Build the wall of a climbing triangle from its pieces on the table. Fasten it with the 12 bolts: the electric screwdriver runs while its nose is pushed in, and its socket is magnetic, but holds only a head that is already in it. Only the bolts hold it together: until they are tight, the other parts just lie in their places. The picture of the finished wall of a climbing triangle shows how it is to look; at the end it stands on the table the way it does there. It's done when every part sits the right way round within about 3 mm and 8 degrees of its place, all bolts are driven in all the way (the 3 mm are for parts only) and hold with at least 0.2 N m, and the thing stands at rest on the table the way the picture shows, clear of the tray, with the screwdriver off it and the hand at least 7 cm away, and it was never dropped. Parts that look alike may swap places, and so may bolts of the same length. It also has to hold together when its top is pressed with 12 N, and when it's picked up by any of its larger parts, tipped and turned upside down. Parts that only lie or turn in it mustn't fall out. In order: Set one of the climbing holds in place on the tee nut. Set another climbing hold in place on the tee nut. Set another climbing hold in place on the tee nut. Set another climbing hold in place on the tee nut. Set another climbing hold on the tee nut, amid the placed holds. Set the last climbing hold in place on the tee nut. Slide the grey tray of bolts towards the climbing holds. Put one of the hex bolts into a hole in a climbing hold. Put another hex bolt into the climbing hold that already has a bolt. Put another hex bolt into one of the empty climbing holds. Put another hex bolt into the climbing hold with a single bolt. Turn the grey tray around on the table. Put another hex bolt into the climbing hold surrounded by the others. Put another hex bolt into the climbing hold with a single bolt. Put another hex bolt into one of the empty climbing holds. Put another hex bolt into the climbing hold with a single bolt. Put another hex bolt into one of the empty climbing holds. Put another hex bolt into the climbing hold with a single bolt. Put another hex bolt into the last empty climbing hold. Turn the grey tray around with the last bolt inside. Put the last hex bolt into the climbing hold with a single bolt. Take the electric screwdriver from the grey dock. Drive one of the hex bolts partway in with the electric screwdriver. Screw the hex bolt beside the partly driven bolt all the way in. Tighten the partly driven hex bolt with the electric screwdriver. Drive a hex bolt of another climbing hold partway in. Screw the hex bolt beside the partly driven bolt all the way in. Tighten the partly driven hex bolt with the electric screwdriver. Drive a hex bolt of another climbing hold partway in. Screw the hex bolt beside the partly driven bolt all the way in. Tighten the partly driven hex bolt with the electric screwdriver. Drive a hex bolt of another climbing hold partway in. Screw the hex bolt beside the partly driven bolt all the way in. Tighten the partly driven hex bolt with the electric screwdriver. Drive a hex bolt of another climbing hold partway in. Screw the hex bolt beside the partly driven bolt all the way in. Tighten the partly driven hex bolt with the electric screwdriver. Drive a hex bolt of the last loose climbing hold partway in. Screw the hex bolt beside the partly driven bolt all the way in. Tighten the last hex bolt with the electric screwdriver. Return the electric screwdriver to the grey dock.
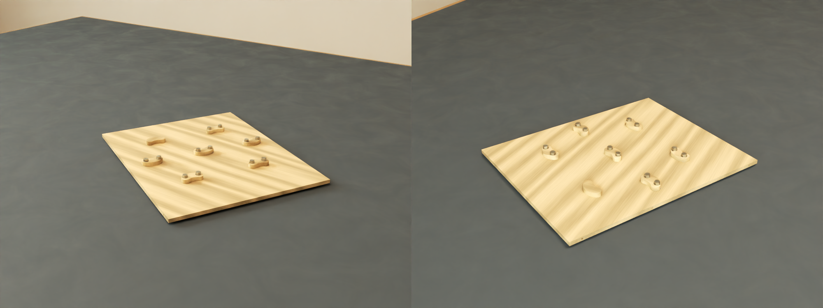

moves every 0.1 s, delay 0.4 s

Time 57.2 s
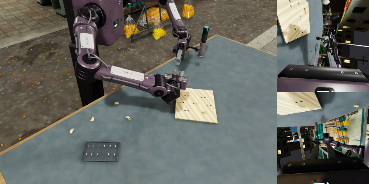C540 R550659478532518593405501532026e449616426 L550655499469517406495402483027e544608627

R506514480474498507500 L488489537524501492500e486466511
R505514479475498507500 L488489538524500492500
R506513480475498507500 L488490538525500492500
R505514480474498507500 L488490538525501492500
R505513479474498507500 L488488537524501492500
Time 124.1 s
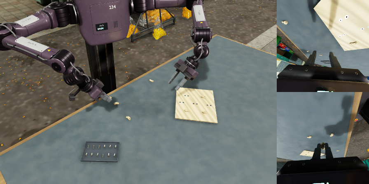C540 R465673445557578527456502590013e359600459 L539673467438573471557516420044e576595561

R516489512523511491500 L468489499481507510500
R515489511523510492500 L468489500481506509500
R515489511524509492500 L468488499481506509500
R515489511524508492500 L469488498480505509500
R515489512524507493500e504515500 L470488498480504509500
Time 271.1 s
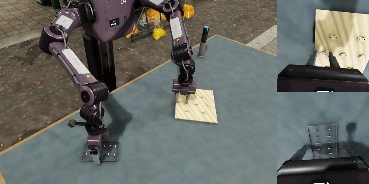C540 R458693385500600500503500600110e417596443 L554694460500600500598500482040e542599530

R499500502 L499486504
L500492504
hold
hold
R499499502500500500460
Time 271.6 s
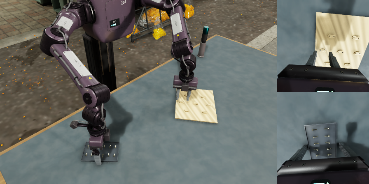C540 R458696387500600500503500600110e418597443 L554687459500600500598500482040e543593531

R499499502500500500460
R500499502500500500460
hold
hold
R499498502499500500460
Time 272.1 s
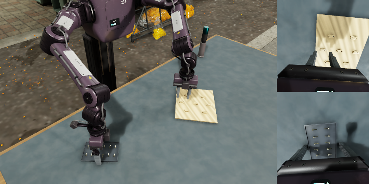C540 R459695387500600500503500600110e418596443 L554685460500600500598500483040e544592531

R499498503500500500490
R499498503500500500490 L499499503
R500498503500500500490
hold
hold
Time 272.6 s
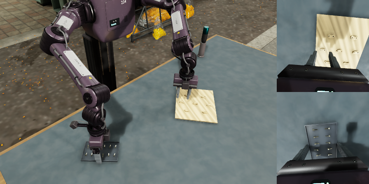C540 R459695386500600500503500600096e418596443 L554685460500600500598500482040e544592531

hold
hold
hold
hold
hold
hold
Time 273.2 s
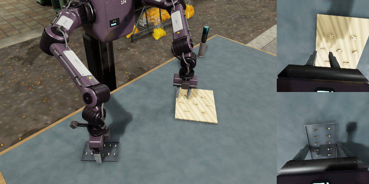C540 R459695387500600500503500600096e418596443 L554685460500600500598500482040e544592531

hold
hold
hold
hold
hold
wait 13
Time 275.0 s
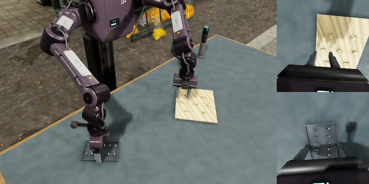C540 R459695387500600500503500600096e418596443 L554685460500600500598500482040e544592531

R500497501
R500494501
R501492503
R503489506
R507490510499498500500
R512490514499496500500
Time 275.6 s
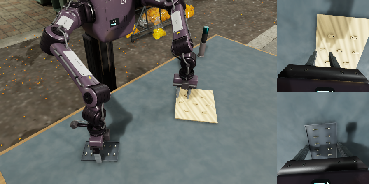C540 R459695387500600500503500600096e418596443 L554685460500600500598500482040e544592531

R517492521500495499500
R521494526500495499500
R522496529500494500500
R524496528500493500500
R525496529500493500500
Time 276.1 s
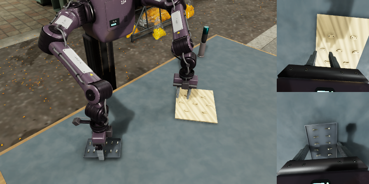C540 R462693390500600500500500600096e416594443 L554685460500600500598500483040e544592532

R526496531500494500500e515498500
R526496531500493500500
R526497530500493500500
R524496529500493500500
R522496529500493500500
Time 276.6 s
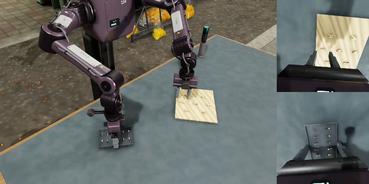C540 R476693406500600500487500599096e418593443 L554685460500600500598500483040e544592532

R521495529500494500500
R522496528500494500500e520498502
R523495526500493499500
R523494525500493499500
R518495522500495500500
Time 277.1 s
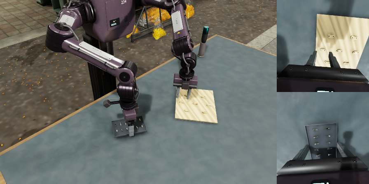C540 R488693420500600500476500597096e424593443 L554685460500600500598500482040e544592531

R513497518500497500500
R508500512500498500500
R504503507
R501504503
R500503502
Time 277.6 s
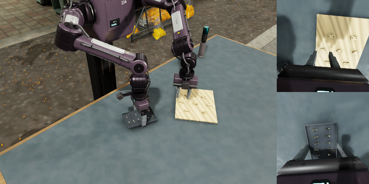C540 R500692433500600500464500593096e432593444 L554685460500600500598500483040e544592532

R500500502
hold
hold
hold
hold
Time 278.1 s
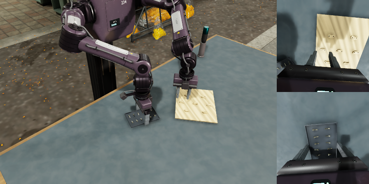C540 R502695436500600500463500593096e435595445 L554685460500600500598500482040e544592531

hold
hold
hold
hold
hold
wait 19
